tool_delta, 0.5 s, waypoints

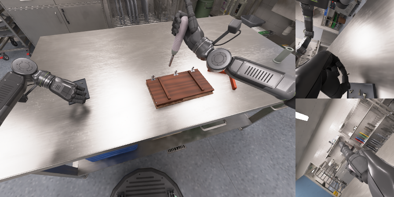R 74 182 469, -96 -20 21, 24 -14 96, 0, tips 66 95 80, 22 47 80, 5 44 78, -11 40 75, -29 49 77. L -293 468 325, 40 87 29, -78 16 60, 0, tips 18 -38 106, 19 -51 108, 7 -43 71, -10 -40 63, -21 -39 57. Base. Camera 491, 1 81 58, 100 -1 0

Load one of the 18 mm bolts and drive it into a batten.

R488414592531517503500t497501500i501499495m500501494r500500495l500500498 L512463497517477532500t499499500i500501499m500500500r500500500l500500500 B500500500
